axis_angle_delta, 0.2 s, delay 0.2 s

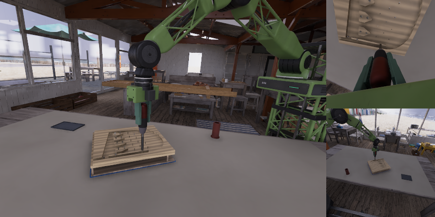R 1047 281 165, 0 1 -100, -83 -56 -1, 32. Base. Camera 1117 843 379, -24 -93 -26, -97 24 5

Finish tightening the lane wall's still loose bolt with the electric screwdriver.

position: 0.0 0.0 -0.7; rotation: -0.44 0.90 -0.01 0.2; gripper: 0.0
